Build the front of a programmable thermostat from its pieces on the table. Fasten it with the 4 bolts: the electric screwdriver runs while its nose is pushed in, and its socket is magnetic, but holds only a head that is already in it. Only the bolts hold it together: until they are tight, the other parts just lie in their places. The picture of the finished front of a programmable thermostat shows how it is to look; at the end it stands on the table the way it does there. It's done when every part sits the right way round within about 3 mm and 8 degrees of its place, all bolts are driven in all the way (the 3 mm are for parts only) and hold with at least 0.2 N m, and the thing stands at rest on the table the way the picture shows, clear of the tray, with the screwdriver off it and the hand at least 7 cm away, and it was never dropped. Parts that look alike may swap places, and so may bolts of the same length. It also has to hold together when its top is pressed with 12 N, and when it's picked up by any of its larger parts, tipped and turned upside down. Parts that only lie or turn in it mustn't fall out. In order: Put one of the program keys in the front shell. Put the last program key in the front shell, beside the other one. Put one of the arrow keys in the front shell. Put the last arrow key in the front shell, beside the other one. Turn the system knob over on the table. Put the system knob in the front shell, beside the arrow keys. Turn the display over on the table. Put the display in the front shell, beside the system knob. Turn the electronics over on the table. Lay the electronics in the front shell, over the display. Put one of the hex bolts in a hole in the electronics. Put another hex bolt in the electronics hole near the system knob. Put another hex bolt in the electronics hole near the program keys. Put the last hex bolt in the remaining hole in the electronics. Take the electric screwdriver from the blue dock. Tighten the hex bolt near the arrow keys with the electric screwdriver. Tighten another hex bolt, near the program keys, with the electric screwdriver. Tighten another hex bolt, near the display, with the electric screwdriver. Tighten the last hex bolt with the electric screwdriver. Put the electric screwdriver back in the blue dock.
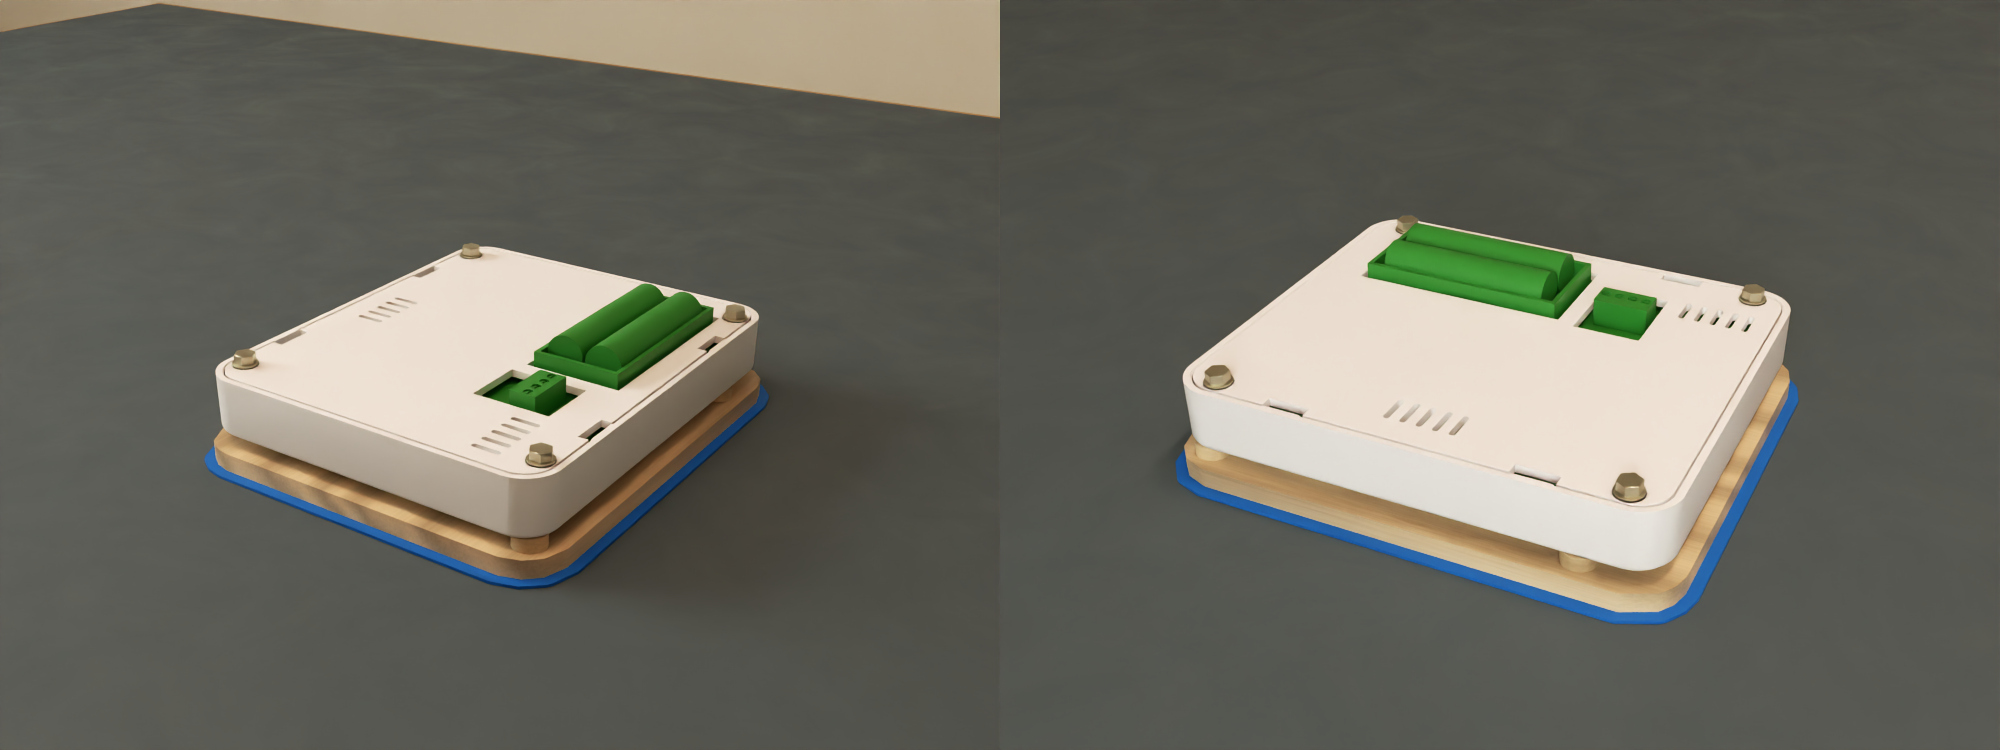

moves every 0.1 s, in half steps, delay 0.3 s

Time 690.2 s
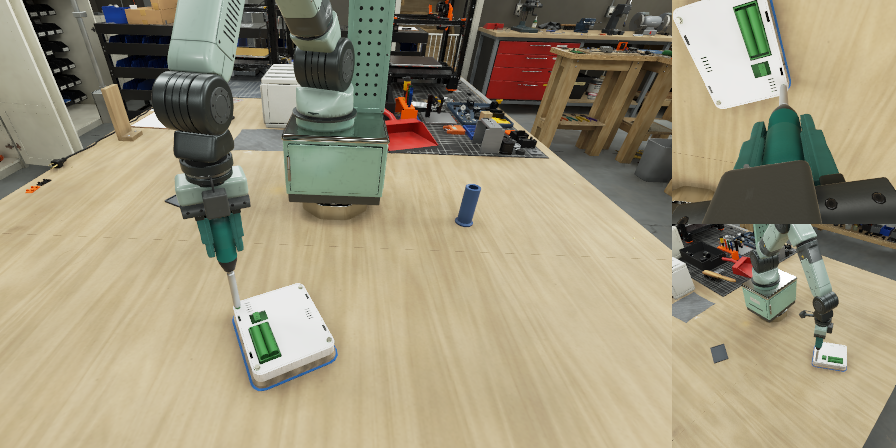C534 R457590362501600500408501461033e471470415

hold
hold
R499510502
hold
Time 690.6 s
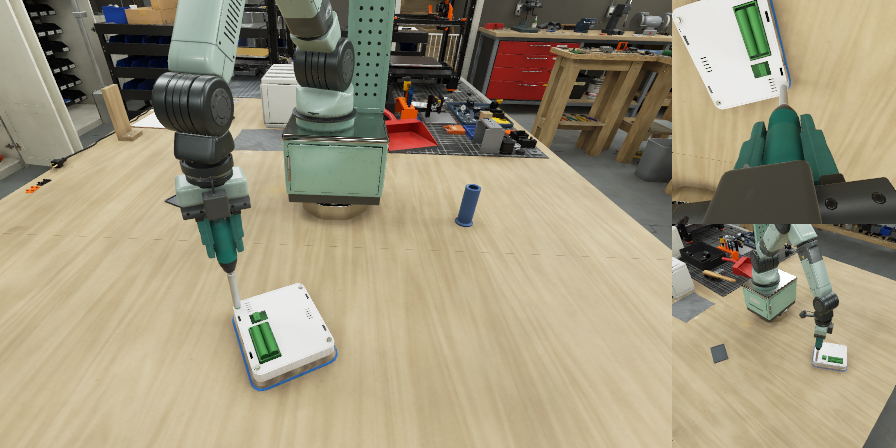C534 R457590362500600500408501461033e471471415

R500510500
R500510500
hold
hold
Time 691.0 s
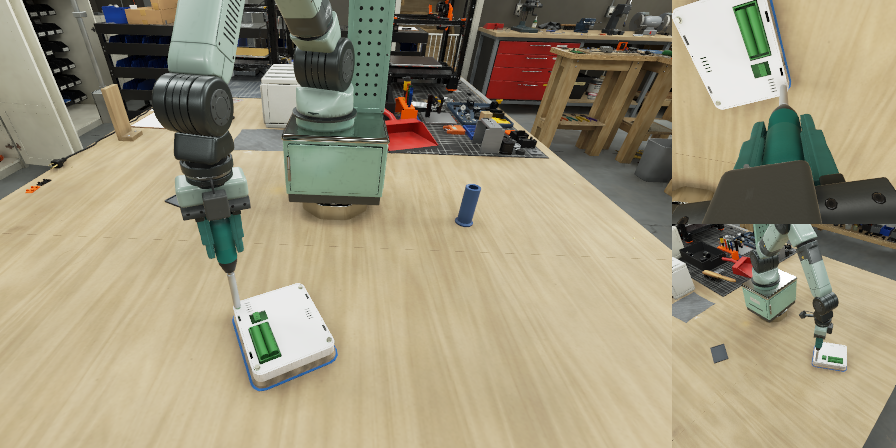C534 R457590362501600500408501461033e471471415

R500510500
hold
R500510500
R499510502
